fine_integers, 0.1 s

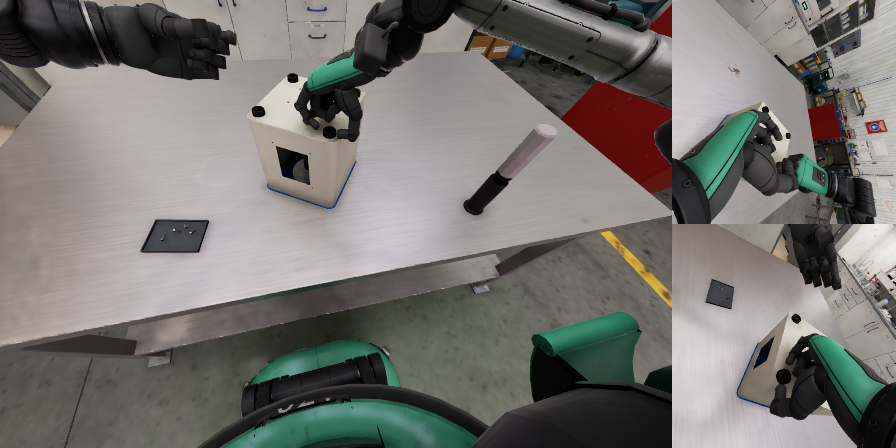R 504 -90 189, -1 0 -100, 65 76 0, 21, tips 16 22 106, 17 72 107, 7 44 74, -10 40 66, -22 39 59. L 574 35 310, -27 -96 0, -87 24 42, 20, tips 17 -22 106, 17 -71 107, 6 -44 74, -10 -40 66, -21 -39 59. Base. Camera 169 -18 441, 51 -15 -85, -21 -98 5
50402,-9021,18901,-10864,-29426,50,2072,1642,2212,10622,1666,7183,10748,659,4384,7427,-970,3976,6563,-2157,3937,5894,57406,3455,30978,12295,-10426,6743,2034,1699,-2214,10646,1710,-7107,10735,646,-4389,7396,-951,-4045,6562,-2143,-3944,5911,0,0,0

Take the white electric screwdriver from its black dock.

50426,-9020,19563,-10866,-29429,53,2090,1606,2161,10622,1665,7236,10743,660,4386,7439,-973,4028,6501,-2149,3917,5874,57403,3457,30982,12291,-10444,6765,2019,1663,-2183,10671,1707,-7092,10743,648,-4357,7341,-951,-4046,6571,-2134,-3923,5847,0,18,-2
